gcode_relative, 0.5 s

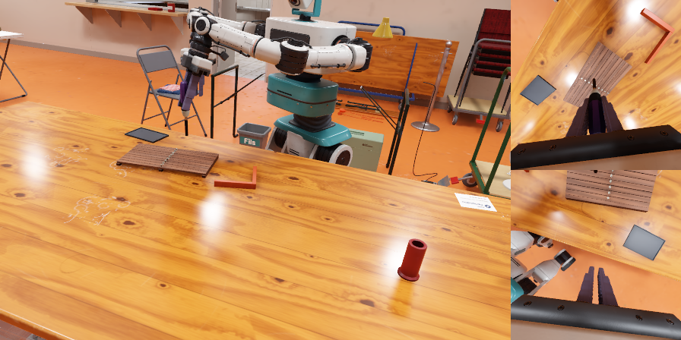R 376 -248 178, 0 0 -100, 64 -76 0, 10. L 554 -55 203, 30 -5 -95, 15 99 -1, 27. Base. Camera 1171 1006 570, -60 -67 -44, -76 64 7

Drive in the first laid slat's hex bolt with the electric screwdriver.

T2 G91 G1 X8.7 Y-51.7 Z-0.6 A0.3 B-1.8 C-5.4 S0.0
